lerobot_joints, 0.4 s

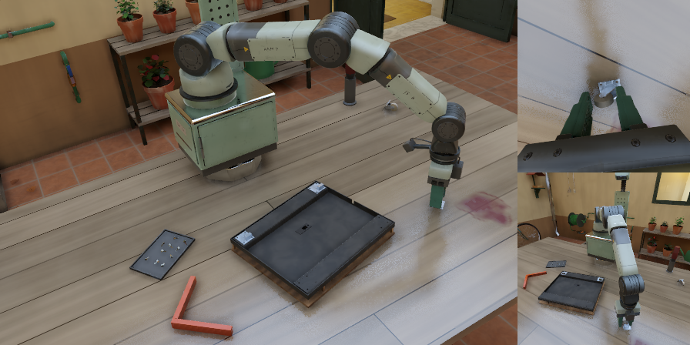R joints -34 75 6 55 -7 50 6, 506 353 31, 0 0 -100, -57 82 0, 37. Camera 1191 -469 869, -73 35 -58, 48 87 -9
{"j1.pos": -34.3, "j2.pos": 75.4, "j3.pos": 6.1, "j4.pos": 55.3, "j5.pos": -7.3, "j6.pos": 49.6, "j7.pos": 6.2, "grip.pos": 39}

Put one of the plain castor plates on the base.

{"j1.pos": -34.3, "j2.pos": 75.4, "j3.pos": 6.1, "j4.pos": 55.3, "j5.pos": -7.3, "j6.pos": 49.6, "j7.pos": 6.2, "grip.pos": 0}
